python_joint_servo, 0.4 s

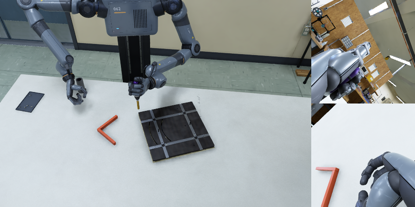R joints 7 102 -55 133 147 17 30, 402 -273 73, 35 84 -42, 69 -53 -49, 2, tips 18 33 107, 25 60 109, 6 44 75, -13 41 66. L joints 5 28 -42 116 40 11 71, 510 -41 272, 9 -96 25, -96 -15 -22, 0, tips 69 -94 79, 25 -47 84, 6 -35 72, -13 -37 72. Torso joints 657. Base. Camera 1411 43 1087, -69 5 -73, 7 100 0
right.servo_j([0.122, 1.782, -0.962, 2.316, 2.563, 0.300, 0.530])
right.gripper.move(0.002)
right.move_thumb(0.018, 0.033, 0.107)
right.move_index(0.025, 0.060, 0.109)
right.move_middle(0.006, 0.044, 0.075)
right.move_ring(-0.013, 0.041, 0.066)
left.servo_j([0.082, 0.486, -0.729, 2.018, 0.701, 0.194, 1.245])
left.gripper.move(0.000)
left.move_thumb(0.069, -0.094, 0.079)
left.move_index(0.025, -0.047, 0.084)
left.move_middle(0.006, -0.035, 0.072)
left.move_ring(-0.013, -0.037, 0.072)
torso.move(0.657)
base.move(0.000, 0.000, 0.000)

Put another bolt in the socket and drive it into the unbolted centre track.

right.servo_j([0.029, 1.980, -0.986, 2.286, 2.166, 0.213, 0.757])
right.move_thumb(0.018, 0.033, 0.108)
right.move_ring(-0.013, 0.040, 0.066)
left.servo_j([0.055, 0.520, -0.691, 1.993, 0.710, 0.248, 1.253])
left.move_thumb(0.067, -0.095, 0.079)
left.move_index(0.025, -0.046, 0.081)
left.move_middle(0.006, -0.037, 0.069)
left.move_ring(-0.013, -0.038, 0.068)
